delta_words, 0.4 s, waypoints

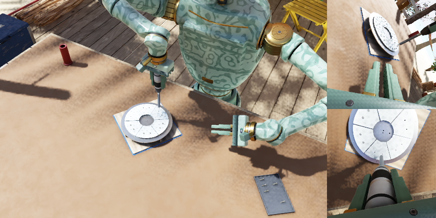R -21 773 820, 1 100 -1, -87 1 50, 33. L 197 871 671, -87 35 34, 5 -63 78, 9. Base. Camera 976, 0 75 66, 100 0 0

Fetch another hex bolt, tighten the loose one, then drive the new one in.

R left 2 down 11 away 1 tipaway 0 close 10 L right 28 down 8 near 26 tipaway 17 ccw 11 tipright 17 open 1 B500500500
